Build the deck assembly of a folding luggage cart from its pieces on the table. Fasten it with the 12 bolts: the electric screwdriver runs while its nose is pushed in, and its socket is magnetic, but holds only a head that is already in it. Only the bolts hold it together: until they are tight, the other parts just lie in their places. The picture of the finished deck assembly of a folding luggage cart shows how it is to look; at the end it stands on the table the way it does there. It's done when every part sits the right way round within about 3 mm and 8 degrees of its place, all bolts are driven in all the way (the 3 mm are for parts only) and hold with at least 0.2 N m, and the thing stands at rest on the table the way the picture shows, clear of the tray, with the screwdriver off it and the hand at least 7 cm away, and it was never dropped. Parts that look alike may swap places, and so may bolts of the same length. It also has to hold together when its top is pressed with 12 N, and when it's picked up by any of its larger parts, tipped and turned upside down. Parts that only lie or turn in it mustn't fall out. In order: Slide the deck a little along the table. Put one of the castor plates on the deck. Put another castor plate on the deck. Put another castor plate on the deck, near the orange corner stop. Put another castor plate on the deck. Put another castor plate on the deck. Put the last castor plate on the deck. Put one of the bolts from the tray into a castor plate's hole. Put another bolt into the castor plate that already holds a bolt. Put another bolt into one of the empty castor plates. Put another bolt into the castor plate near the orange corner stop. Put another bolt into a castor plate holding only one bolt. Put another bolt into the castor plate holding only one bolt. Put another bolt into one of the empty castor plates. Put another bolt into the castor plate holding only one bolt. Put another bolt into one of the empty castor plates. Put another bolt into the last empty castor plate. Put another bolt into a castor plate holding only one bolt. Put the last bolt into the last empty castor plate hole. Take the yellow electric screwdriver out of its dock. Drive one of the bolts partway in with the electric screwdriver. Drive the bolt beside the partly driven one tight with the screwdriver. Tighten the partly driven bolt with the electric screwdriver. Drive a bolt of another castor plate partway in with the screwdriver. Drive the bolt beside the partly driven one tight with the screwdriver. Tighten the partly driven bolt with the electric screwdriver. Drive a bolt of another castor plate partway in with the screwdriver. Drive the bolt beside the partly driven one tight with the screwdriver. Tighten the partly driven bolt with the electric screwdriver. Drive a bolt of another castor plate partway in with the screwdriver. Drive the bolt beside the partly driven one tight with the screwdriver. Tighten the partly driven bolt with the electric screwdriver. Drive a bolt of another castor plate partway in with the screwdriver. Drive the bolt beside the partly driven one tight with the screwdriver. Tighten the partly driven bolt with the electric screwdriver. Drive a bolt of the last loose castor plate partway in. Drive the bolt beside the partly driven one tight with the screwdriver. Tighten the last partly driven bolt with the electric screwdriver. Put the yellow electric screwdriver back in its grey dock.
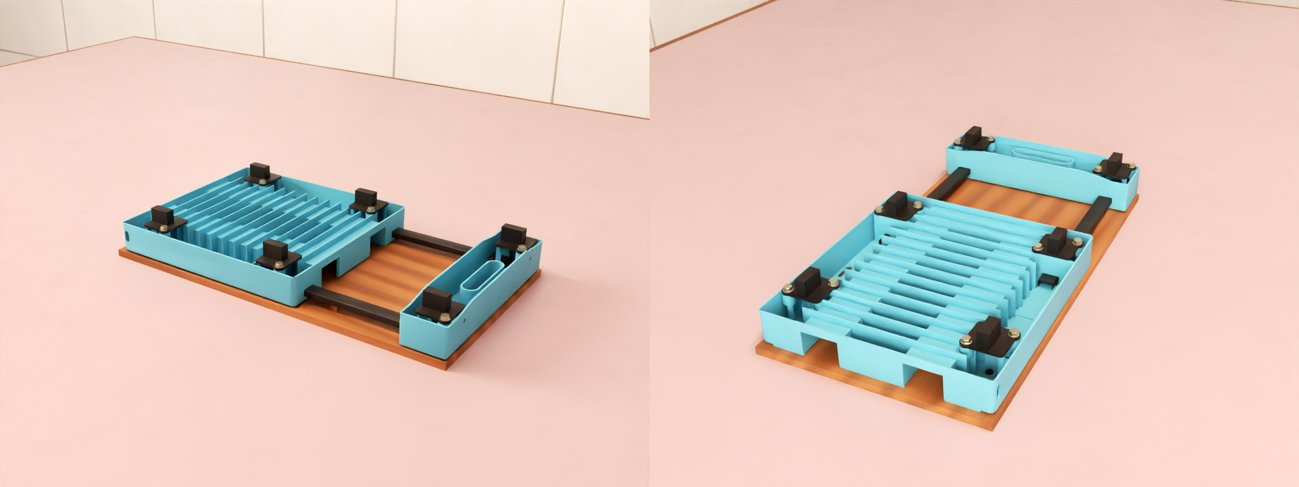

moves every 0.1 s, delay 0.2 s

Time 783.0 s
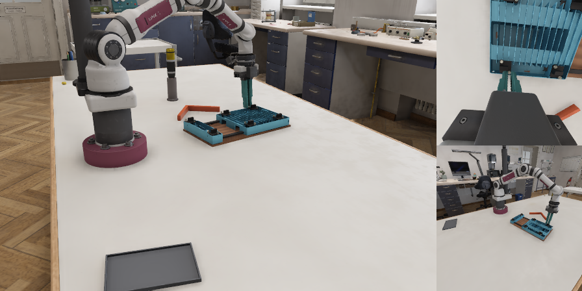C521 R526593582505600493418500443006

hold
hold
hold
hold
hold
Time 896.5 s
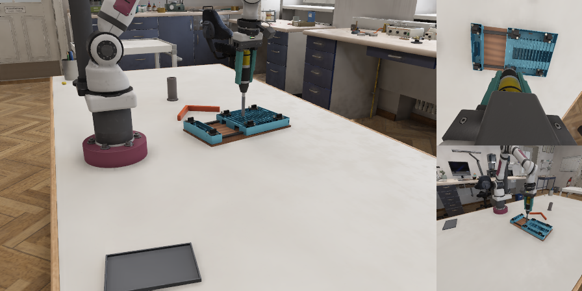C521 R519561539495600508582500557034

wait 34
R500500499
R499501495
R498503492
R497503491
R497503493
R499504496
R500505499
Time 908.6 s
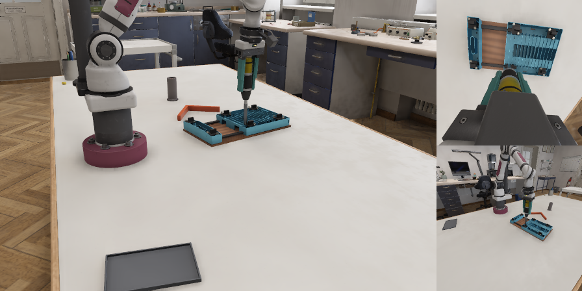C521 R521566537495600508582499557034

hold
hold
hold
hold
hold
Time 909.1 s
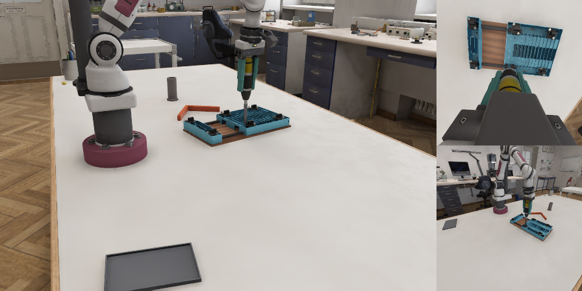C521 R521566537495600508582499557034

hold
hold
hold
hold
hold
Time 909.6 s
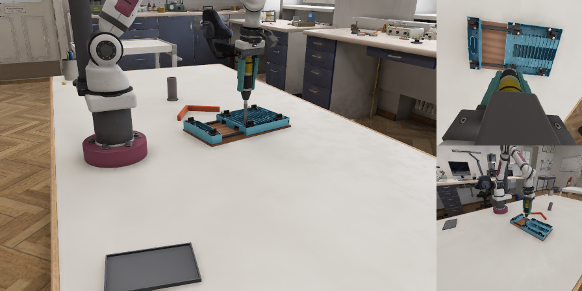C521 R521566537495600508582499557034

hold
hold
hold
hold
hold
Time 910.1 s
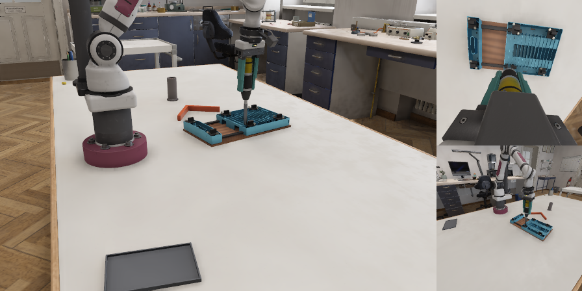C521 R521566537495600508582499557034

hold
hold
hold
hold
hold
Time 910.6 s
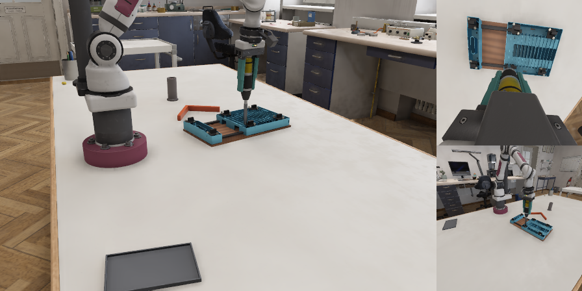C521 R521566537495600508582499557034

hold
hold
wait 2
R502500501499500501500
R504501504496500504500
R506501507493500505500
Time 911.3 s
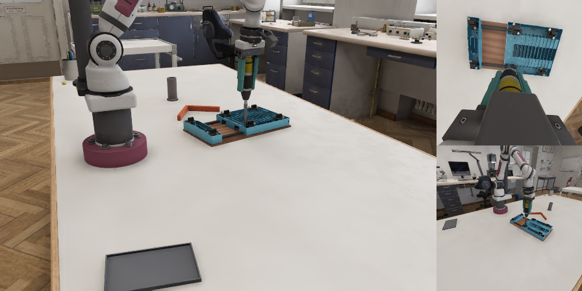C521 R521566537495600508582499557034

R507502508493500505500
R507502508493500505500
R507502507494500505500
R506502507495501504500
R506502507496501504500
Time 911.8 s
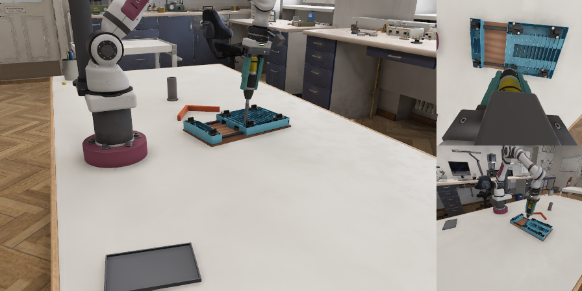C521 R523566540486599498582512557034

R506502507496500503500
R506503507496500503500
R506503507497500503500
R506503506497500503500
R506503506497500503500
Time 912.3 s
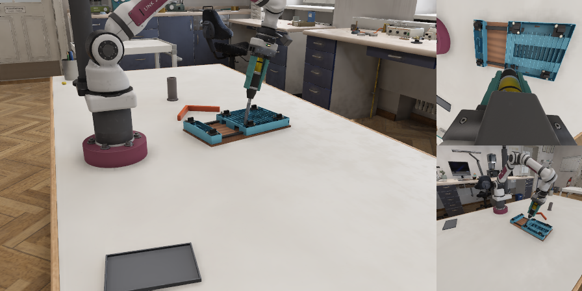C521 R526567543476596486580528554033

R506503506497500503500
R506503506497500503500
R506503506497500502500
R505503505497500502500
R505504504497500503500
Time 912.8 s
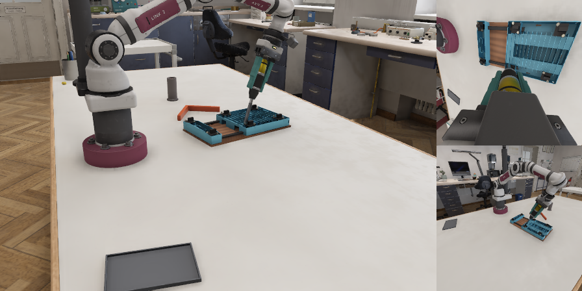C521 R528568545467591476576541550034

R504502503498500502500
R502500502499500501500
R501498500
R499496499501500499500
R498492498502500498500
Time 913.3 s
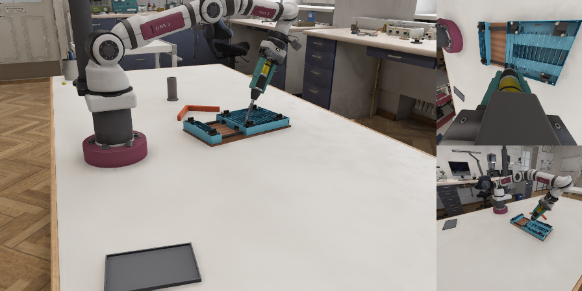C521 R530569547463588471574547548034

R496487496504500496500
R495484493506500494500
R494485490510500492500
R494488488512500490500
R496491488514500489500
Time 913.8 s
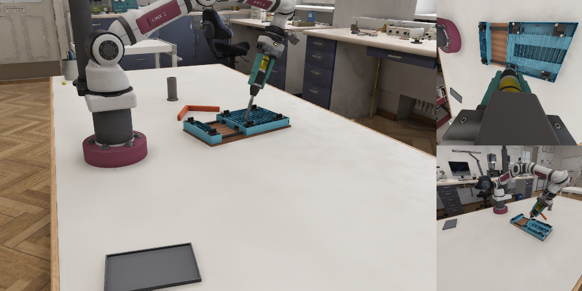C521 R529565545468592477577540550033

R498495487514499488500
R499496487513499489500
R500497489511500490500
R500496491508500493500
R500497494504500496500
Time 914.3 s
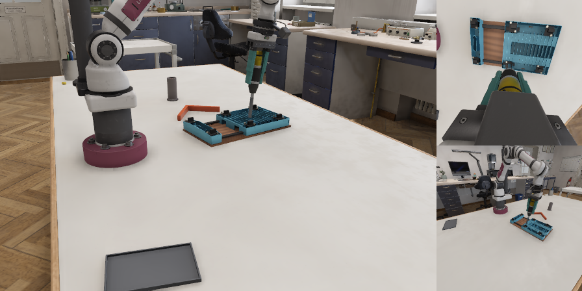C521 R527561539488599500582510557034

R500498498
R500499499
hold
hold
hold
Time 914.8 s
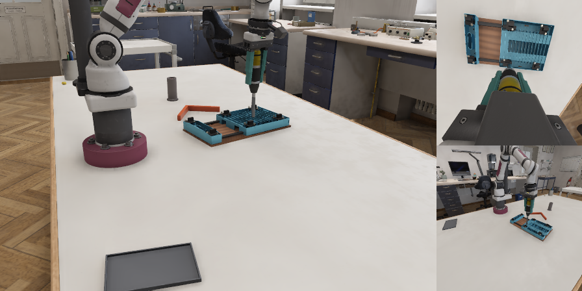C521 R527560537495600508582499557034

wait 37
R501500499
R502502498
R503503496
R504504495
R503504496
R502504498
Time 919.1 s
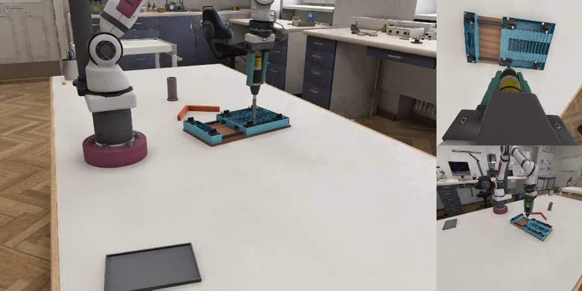C521 R528562535495600508582500557034

R501505500
R500505500
R499504500
R499502500
R499501500
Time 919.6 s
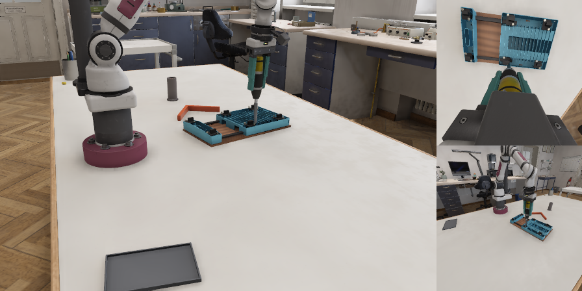C521 R529564535495600508582500557034

R498502499
R497502498
R496502498
R496502498500500500500
R496503498501500499500
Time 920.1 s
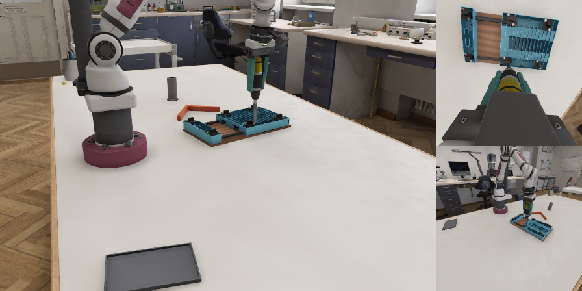C521 R528565534496600509582498557034

R495504497502500498500
R492503495504500495500
R489503493505500492500
R489503493506499492500
R491504495504499494500
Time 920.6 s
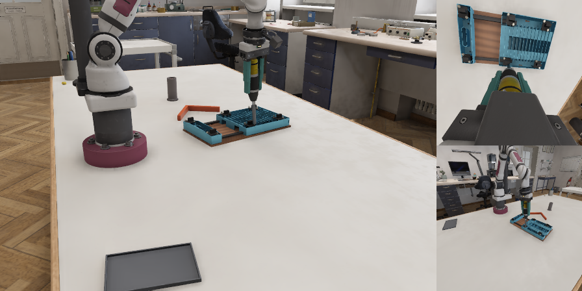C521 R525566533505599515582488556033

R495504498
hold
R498501499
R498500499
R498500499
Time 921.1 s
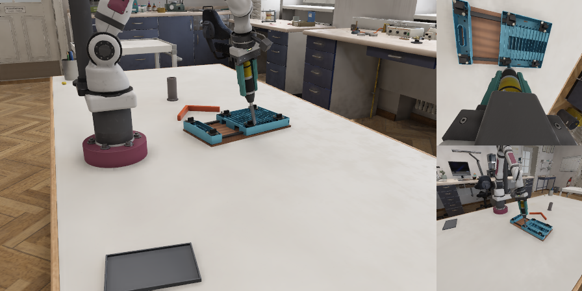C521 R523566531514597521580476555034

hold
hold
hold
hold
hold
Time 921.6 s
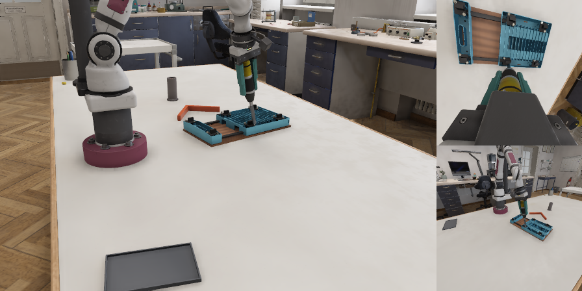C521 R523566531514597521580476555034

hold
R500501500498500503500
R502501502497500504500
R504500503496500506500
R506500504496500507500
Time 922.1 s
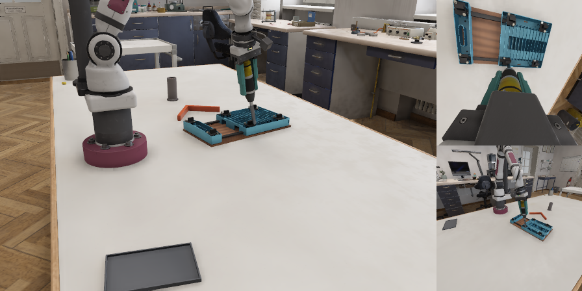C521 R523566531513597520580478556034

R507500505496500508500
R507500506495500508500
R508500506495500507500
R507500505496501506500
R505501503
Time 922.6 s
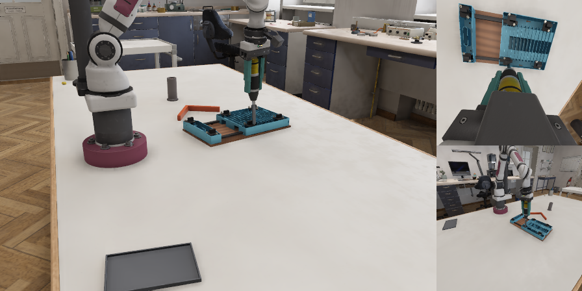C521 R526565534500599511582494557034

R502501502500500501500
R501501501
R501503500
R501504500
R501504501
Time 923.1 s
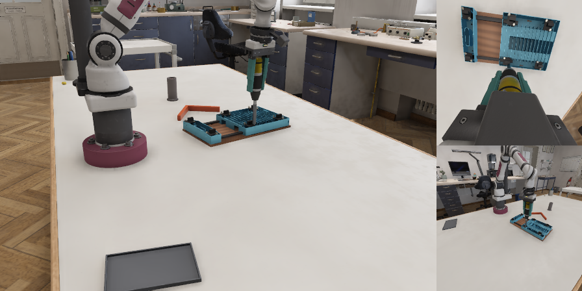C521 R528565535495600508582500557034

hold
R500503501
hold
hold
hold
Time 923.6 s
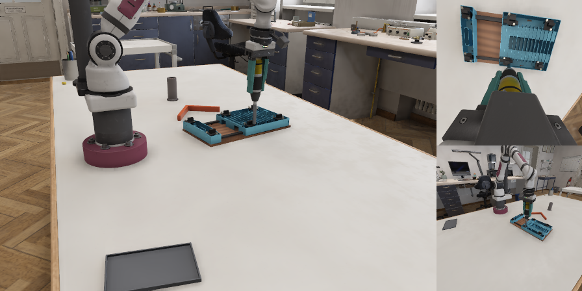C521 R528566535495600508582500557034

hold
hold
hold
hold
R501503501
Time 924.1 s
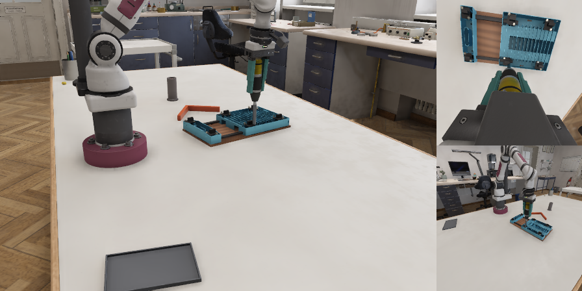C521 R528566535495600508582500557034

hold
hold
hold
hold
hold
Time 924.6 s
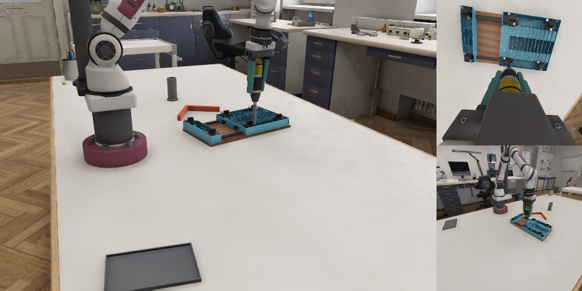C521 R528566535495600508582500557034

hold
R501503501
R501504501
R501505501
hold
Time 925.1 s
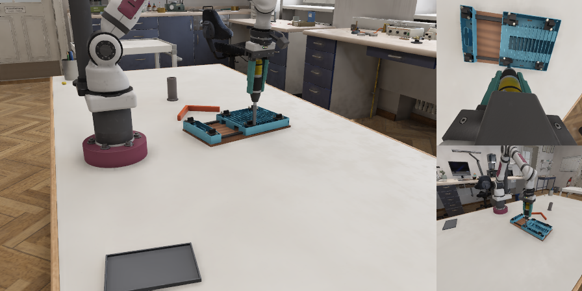C521 R528567535495600508582500557034

hold
hold
hold
hold
hold
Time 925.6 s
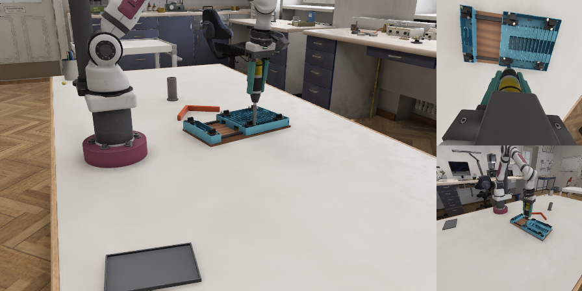C521 R528567535494600508582500557034

hold
hold
hold
hold
hold
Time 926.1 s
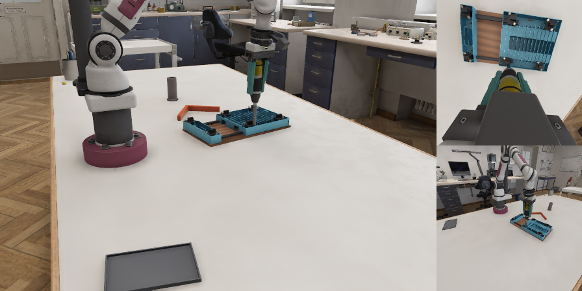C521 R528567535494600508582500557034

hold
hold
hold
hold
hold
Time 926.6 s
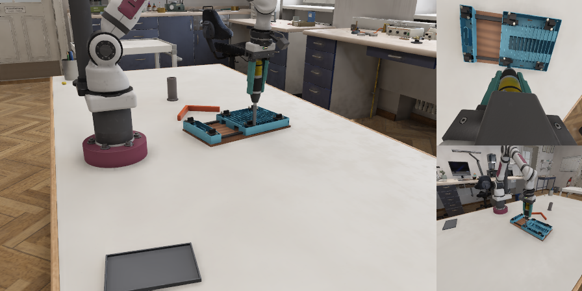C521 R528567535494600508582500557034

hold
hold
hold
hold
hold
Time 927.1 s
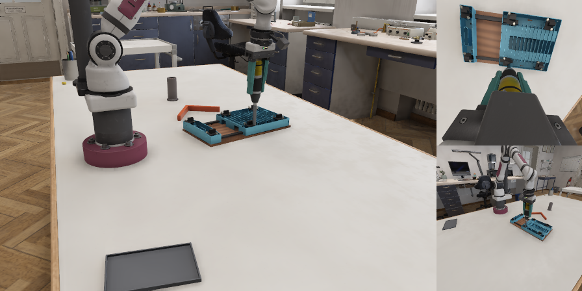C521 R528567535494600508582500557034

hold
hold
hold
R502503499502500501500
R503502498503500503500
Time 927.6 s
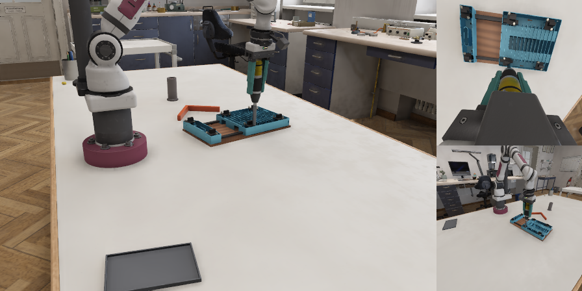C521 R528567535494600508582500557034

R505501497503501504500
R506501497503501505500
R507502496503500506500
R508503496503500506500
R508503496503500506500
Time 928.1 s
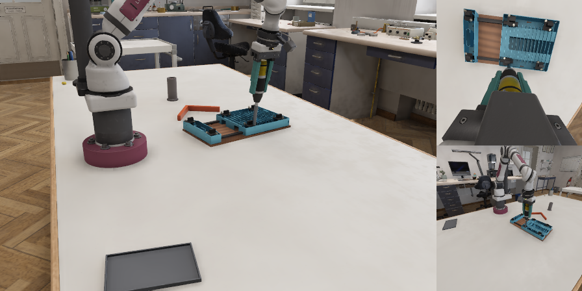C521 R530567533487598513582504557034

R508503496503501506500
R508503496503502506500
R509503496503501506500
R509504496502500505500
R508504496502500505500
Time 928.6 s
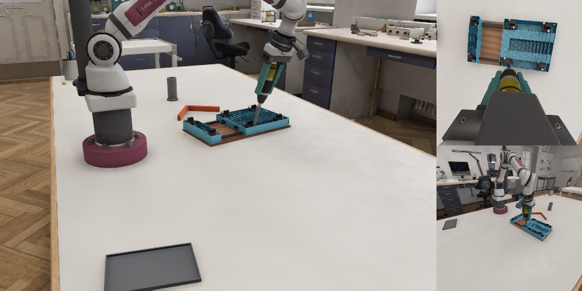C521 R534567531473594520581511558034

R508504496502501504500
R508504496502501504500
R509504495502500504500
R509504495502500504500
R508504496501500504500
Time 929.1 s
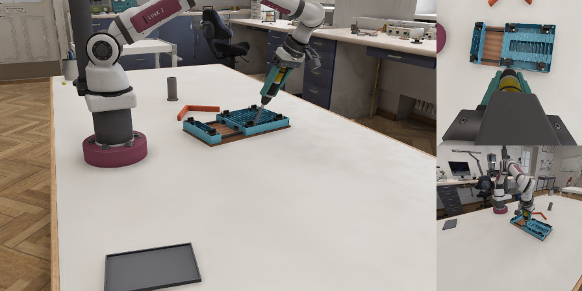C521 R537568530461589525579518559034

R507503497501500503500
R505502498500500502500
R504500499
R502498499
R499495500
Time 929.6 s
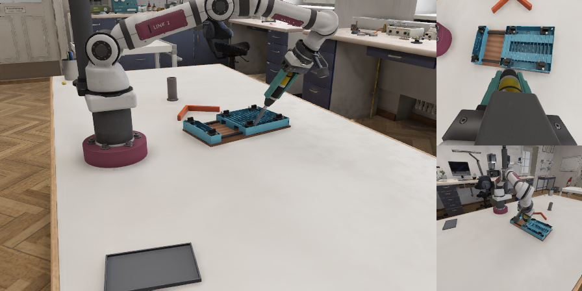C521 R540569528454584529577522560034

R496490502499501498500
R494485503498500495500
R489484505495500491500
R483486508493500488500
R477489512493500485500
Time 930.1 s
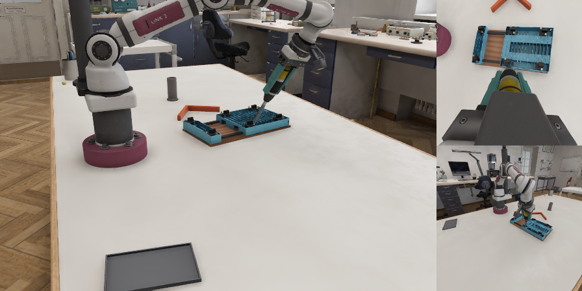C521 R538565529459587526579519559034

R473492513492499484500
R471495514492499484500
R472496514493500485500
R478497511495500489500
R485497507496500493500
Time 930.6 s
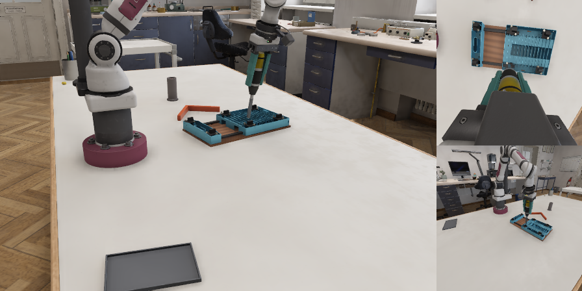C521 R525561536486598513582504557034

R493498504
R497499501
R500499500500499500500
R500499500
hold
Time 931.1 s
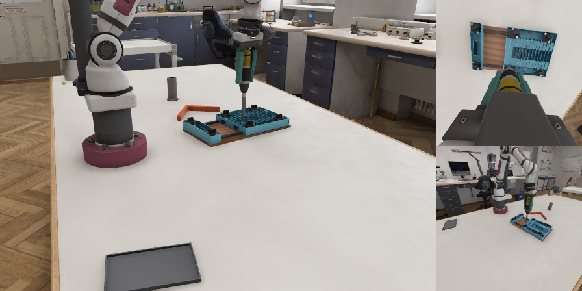C521 R520560539495600508583499556034

R500499500500500501500
hold
hold
hold
hold
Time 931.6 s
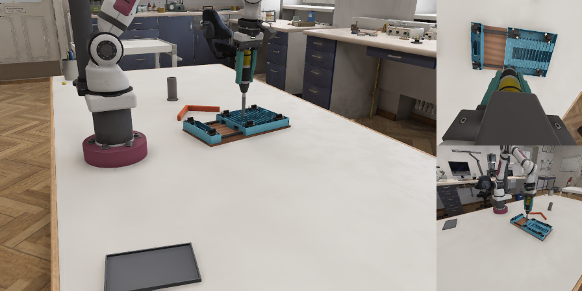C521 R520560539495600508582500557034

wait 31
R500501498
R501503496
R502504495500500499500
R502504495499500499500
R501504497
R500504498
R500505499
